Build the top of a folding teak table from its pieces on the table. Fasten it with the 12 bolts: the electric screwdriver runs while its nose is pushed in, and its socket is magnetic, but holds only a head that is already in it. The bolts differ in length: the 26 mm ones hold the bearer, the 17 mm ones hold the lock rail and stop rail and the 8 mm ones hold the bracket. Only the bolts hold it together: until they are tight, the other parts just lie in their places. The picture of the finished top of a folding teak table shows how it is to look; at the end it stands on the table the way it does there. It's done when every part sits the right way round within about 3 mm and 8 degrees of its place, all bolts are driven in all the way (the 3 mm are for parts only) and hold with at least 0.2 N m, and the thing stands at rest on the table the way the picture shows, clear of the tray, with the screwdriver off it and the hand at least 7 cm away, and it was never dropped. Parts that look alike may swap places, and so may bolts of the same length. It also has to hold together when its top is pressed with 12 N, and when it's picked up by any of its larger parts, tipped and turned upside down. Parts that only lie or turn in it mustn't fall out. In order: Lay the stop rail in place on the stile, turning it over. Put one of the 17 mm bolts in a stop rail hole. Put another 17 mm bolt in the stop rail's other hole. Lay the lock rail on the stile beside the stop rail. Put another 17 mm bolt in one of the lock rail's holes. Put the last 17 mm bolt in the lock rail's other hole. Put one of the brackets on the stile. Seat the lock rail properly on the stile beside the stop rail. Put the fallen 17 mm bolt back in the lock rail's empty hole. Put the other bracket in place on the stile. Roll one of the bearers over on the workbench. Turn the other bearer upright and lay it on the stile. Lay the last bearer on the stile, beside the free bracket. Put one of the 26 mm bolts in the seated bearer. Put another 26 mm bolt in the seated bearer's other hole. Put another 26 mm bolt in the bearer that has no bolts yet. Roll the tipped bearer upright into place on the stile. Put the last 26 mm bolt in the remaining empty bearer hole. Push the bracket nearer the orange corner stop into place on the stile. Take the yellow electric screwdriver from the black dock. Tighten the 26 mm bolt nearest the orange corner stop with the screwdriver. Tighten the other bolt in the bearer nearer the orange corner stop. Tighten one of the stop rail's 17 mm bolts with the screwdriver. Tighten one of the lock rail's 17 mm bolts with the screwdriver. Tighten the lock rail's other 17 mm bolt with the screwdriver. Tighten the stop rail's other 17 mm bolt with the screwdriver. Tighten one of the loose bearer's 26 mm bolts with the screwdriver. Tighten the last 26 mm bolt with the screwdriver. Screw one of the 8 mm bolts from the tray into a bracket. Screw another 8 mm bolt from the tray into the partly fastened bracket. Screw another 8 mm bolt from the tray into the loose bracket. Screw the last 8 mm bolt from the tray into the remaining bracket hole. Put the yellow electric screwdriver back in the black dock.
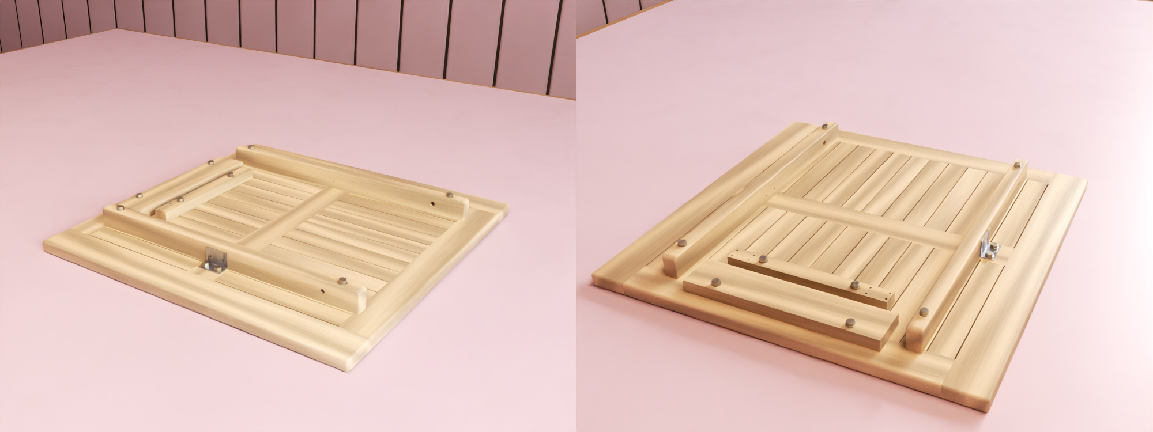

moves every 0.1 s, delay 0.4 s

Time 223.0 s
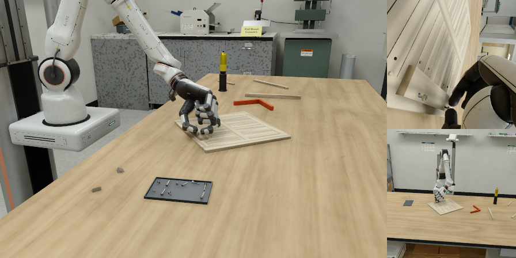C520 R501595497490563423600504491000t524552654i526581657m509562605r486557594l470556584e409468543

R500488503
R500485502
R499484502
R500486502
R500492501
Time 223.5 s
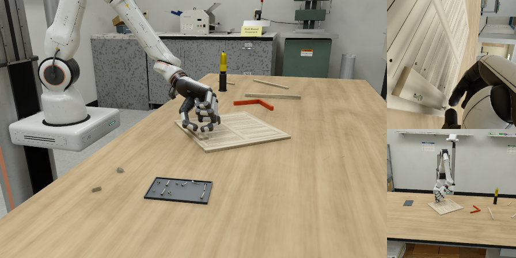C520 R501592498490563423600504491000t524552654i526581657m509562605r486557594l470556584e408467543

hold
hold
hold
hold
